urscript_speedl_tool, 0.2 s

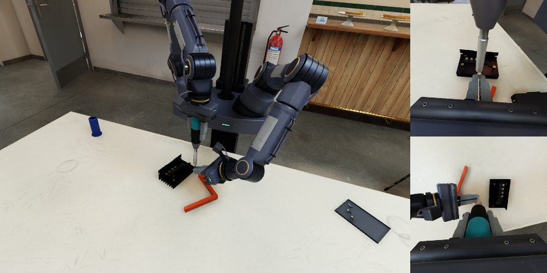R -2 421 610, -1 100 -2, -86 0 52, 33. L 8 573 601, -68 53 50, 60 0 80, 3. Base. Camera 1420, 3 57 82, 100 -6 0

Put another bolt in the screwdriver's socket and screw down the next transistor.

speedl(in_tool([-0.007, 0.000, 0.031, 0.00, 0.00, 0.00]), a=5) # right
rq_move(255) # right
speedl(in_tool([0.000, 0.000, 0.000, 0.00, 0.00, 0.00]), a=5) # left
rq_move(255) # left
set_base([0.000, 0.000, 0.00])
